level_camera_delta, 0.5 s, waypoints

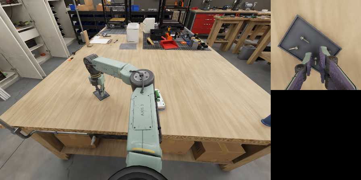R -247 534 575, 0 100 -1, 98 0 -18, 14. Base. Camera 567, 0 66 75, 100 0 0

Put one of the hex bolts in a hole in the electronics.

R499513500500501501500
